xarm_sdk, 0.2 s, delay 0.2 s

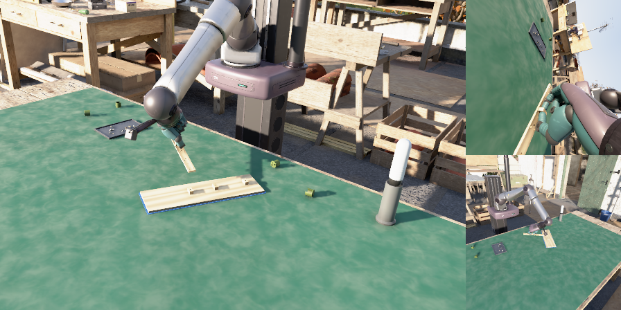R 478 118 67, -50 18 -85, -42 -91 6, 0, tips 18 35 106, 19 54 108, 6 44 69, -10 41 61, -22 41 55. Base. Camera 1290 920 604, -71 -54 -44, -62 78 5
arm.set_servo_cartesian([478.0, 118.1, 67.4, 175.8, 32.1, -27.1])
arm.set_gripper_position(0)
arm.move_thumb(18.3, 35.0, 106.4)
arm.move_index(19.0, 53.7, 107.8)
arm.move_middle(6.1, 43.8, 68.6)
arm.move_ring(-9.9, 41.4, 60.5)
arm.move_little(-21.7, 40.5, 54.8)
base.move(0.0, 0.0, 0.0)

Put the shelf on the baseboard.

arm.set_servo_cartesian([489.2, 156.1, 73.3, 176.0, 31.9, -5.4])
arm.set_gripper_position(5)
arm.move_thumb(17.6, 36.9, 105.6)
arm.move_index(19.8, 51.0, 106.1)
arm.move_ring(-9.9, 41.5, 60.4)
arm.move_little(-21.5, 40.5, 54.8)
base.move(-0.1, 0.1, 0.0)
